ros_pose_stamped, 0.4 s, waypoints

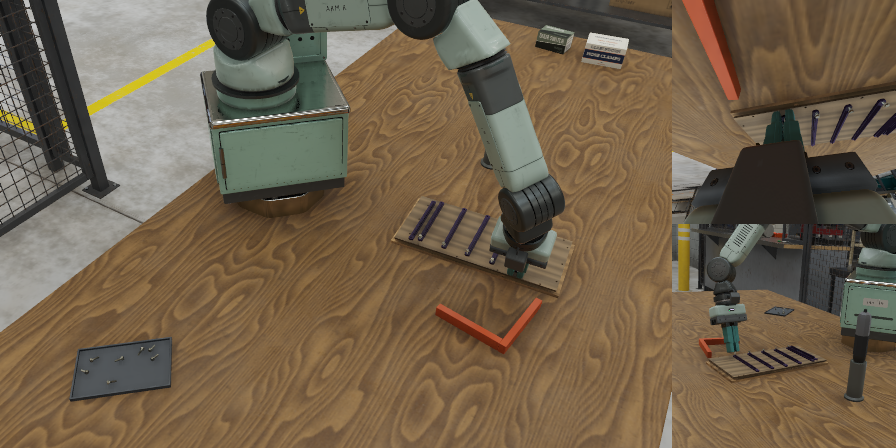R 375 366 37, -28 24 -93, -66 -75 0, 6. Camera 1068 -148 809, -74 19 -65, 24 97 1
pose: {position: {x: 0.3752, y: 0.3663, z: 0.0371}, orientation: {x: -0.920, y: 0.344, z: 0.177, w: 0.065}}
gripper: {position: 0.0062}

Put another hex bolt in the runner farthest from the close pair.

pose: {position: {x: 0.3753, y: 0.3662, z: 0.0336}, orientation: {x: -0.920, y: 0.345, z: 0.177, w: 0.065}}
gripper: {position: 0.0002}
